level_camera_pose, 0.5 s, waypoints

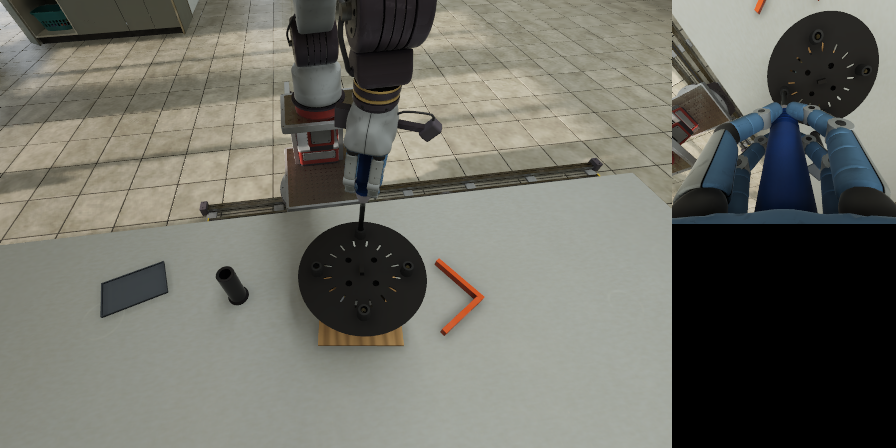R 39 360 372, -4 100 3, -27 2 -96, 3, tips 18 -9 146, 18 10 146, -18 10 146, -18 -9 146. Base. Camera 672, -2 78 62, 100 3 0
R510590343496600503473502404003t500500500i500500500m500500500r500500500 B500500500

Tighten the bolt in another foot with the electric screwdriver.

R510590343496600504440501420000t498516492i505474485m505475486r505524486
